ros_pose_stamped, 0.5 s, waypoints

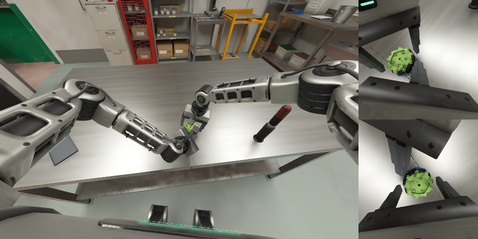R 484 -22 39, 2 17 -98, 16 97 17, 88. L 433 -39 26, 68 -42 -60, -71 -58 -40, 0. Base. Head 5 50. Camera 117 7 527, 64 6 -77, 9 -100 0
right_pose: {position: {x: 0.4841, y: -0.0222, z: 0.0390}, orientation: {x: 0.082, y: 0.993, z: 0.087, w: 0.005}}
right_gripper: {position: 0.0881}
left_pose: {position: {x: 0.4329, y: -0.0395, z: 0.0263}, orientation: {x: 0.769, y: -0.457, z: 0.447, w: 0.006}}
left_gripper: {position: 0.0000}
base: {forward: 0.0000, left: 0.0000, turn_left: 0.000}
head: {pan: 0.088, tilt: 0.874}

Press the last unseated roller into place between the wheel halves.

right_pose: {position: {x: 0.4843, y: -0.0222, z: 0.0392}, orientation: {x: 0.082, y: 0.993, z: 0.087, w: 0.005}}
left_pose: {position: {x: 0.4390, y: -0.0401, z: 0.0226}, orientation: {x: 0.769, y: -0.457, z: 0.447, w: 0.006}}
